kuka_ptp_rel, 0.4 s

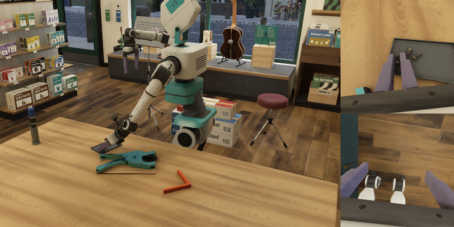R joints 103 19 -84 82 -79 101 -115, 485 -64 277, 0 0 -100, -1 -100 0, 128. L joints 66 117 -126 99 41 22 -144, 253 614 20, 74 1 -68, 1 -100 0, 13. Torso joints 342. Base. Camera -783 1871 868, 41 -83 -37, -89 -45 1

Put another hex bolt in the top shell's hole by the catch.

L: PTP_REL {A1 -0.63, A2 -0.04, A3 0.51, A4 0.14, A5 -0.20, A6 -0.19, A7 0.38}
L: GRIP(0.2)
